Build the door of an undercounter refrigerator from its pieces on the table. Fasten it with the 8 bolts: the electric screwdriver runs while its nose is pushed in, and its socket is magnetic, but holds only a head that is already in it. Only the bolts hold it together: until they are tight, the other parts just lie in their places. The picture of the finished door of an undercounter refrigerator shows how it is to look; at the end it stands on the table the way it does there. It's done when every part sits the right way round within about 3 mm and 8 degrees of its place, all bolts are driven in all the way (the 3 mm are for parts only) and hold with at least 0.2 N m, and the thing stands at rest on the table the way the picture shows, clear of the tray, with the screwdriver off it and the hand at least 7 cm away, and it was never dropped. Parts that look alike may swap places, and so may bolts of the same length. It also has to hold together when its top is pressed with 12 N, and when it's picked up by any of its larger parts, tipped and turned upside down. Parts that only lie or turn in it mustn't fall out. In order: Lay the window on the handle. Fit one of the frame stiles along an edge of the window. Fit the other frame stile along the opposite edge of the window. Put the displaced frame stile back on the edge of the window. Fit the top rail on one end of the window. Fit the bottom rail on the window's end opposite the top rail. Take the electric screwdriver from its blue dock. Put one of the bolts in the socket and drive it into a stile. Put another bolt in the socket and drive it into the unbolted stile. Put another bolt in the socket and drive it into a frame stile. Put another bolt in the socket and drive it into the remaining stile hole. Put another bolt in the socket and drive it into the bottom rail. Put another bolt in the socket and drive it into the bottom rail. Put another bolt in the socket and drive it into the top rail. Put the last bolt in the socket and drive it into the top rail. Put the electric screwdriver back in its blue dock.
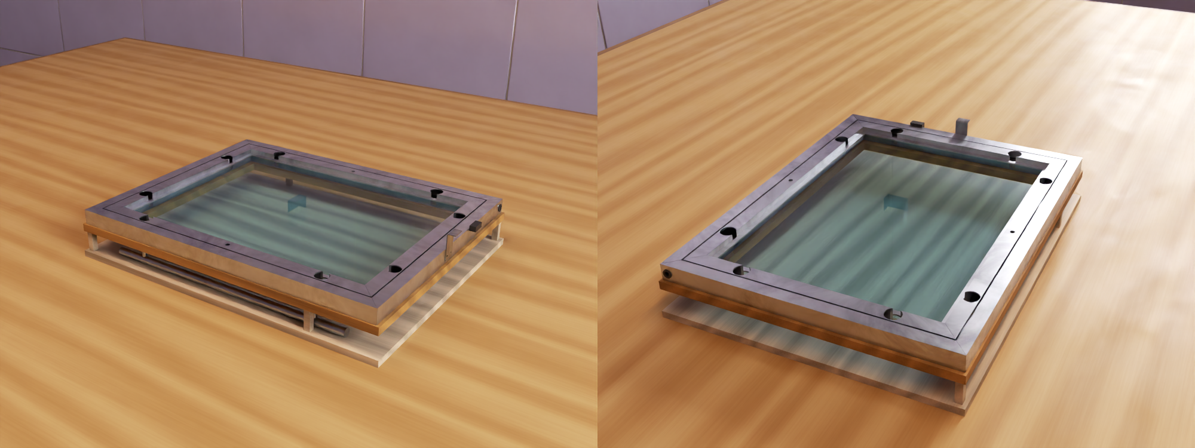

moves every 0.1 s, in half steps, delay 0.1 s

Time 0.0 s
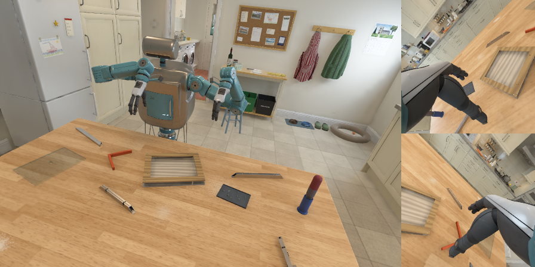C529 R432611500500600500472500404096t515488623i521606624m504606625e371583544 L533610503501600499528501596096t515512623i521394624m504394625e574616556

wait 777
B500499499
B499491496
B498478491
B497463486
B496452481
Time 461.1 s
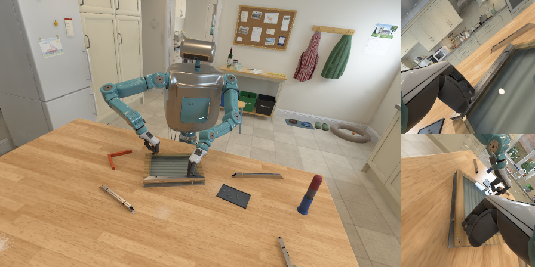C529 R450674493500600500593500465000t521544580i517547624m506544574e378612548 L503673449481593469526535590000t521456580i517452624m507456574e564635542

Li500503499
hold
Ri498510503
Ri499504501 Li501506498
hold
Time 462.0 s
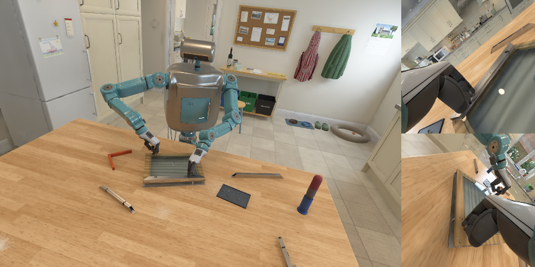C529 R450674493500600500594500465000t521544580i517548624m506544574e378612548 L503673449481593469525536590000t521456580i517453624m507456574e564634542

Ri500499500 Li501504498
Ri499503501 Li500503499
Ri500498499 Li502509497
Ri499500500 Li501506498
Ri500499500 Li501508497
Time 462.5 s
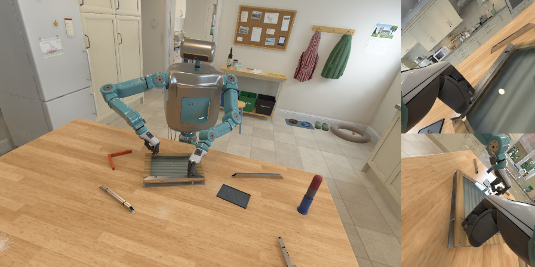C529 R450674493500600500593500465000t521544580i518547623m506544574e378612548 L503673449481593468525536590000t521456580i518453624m507456574e564634542

Li501510495
Ri500497499 Li502511495
Ri501496498 Li502511495
Ri500498499 Li502510495
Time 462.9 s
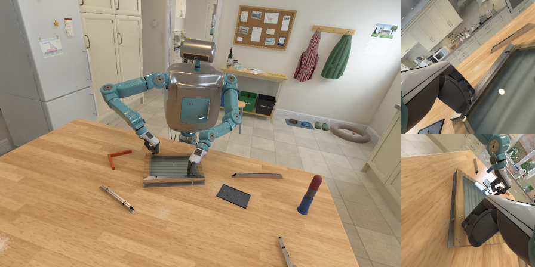C529 R450674493500600500593500464000t521544580i518544623m506544574e378612548 L503673449481593468525536590000t521456580i518456623m507456574e564634542

Ri499503501 Li502510495
Ri499505502 Li501511494
Ri499504502 Li502510495
Ri499504502
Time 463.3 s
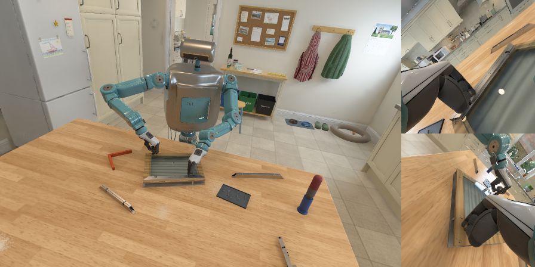C529 R450674493500600500593500464000t521544580i518546624m506544574e378612548 L503673449481593469525535590000t521456580i519462620m507456574e564634542

hold
Ri500501500 Li502508496
Ri500501500
hold
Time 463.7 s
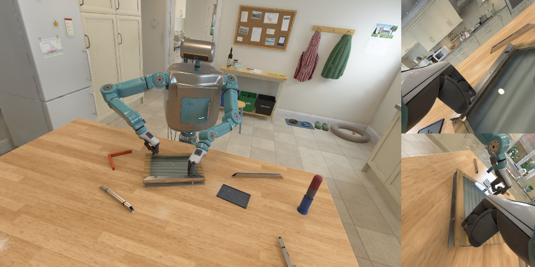C529 R450674493500600500593500464000t521544580i518546624m506544574e378612548 L503673449481593469526535590000t521457581i519462620m507456574e564634542

Li501505497
Ri500502501 Li501504497
Li501503498
Li500501499
Ri499502501 Li499500500
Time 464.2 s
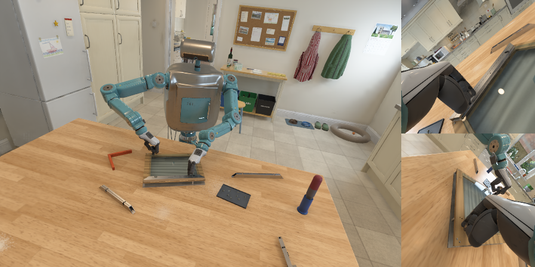C529 R450674493500600500593500464000t521544580i518547624m506544574e378612548 L503673449481593469526535590000t521456580i519462620m507456574e564634542

hold
Li500499500
Li500499500
Ri499502501
Ri499503501
